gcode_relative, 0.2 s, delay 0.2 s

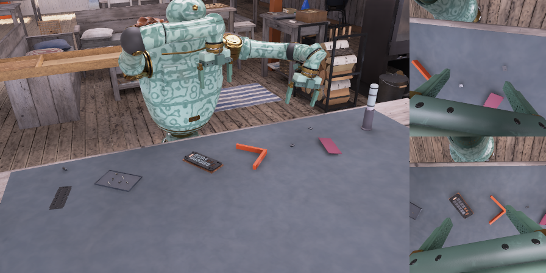R 411 -19 1053, 0 0 -100, -1 100 0, 110. L 478 359 901, -7 -21 -97, 31 93 -22, 110. Base. Camera 1531 -666 1503, -78 41 -47, 49 87 -5

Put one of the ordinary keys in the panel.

T2 G91 G1 X23.9 Y-10.6 Z-9.4 A3.2 B-1.6 C-5.3 S110.0
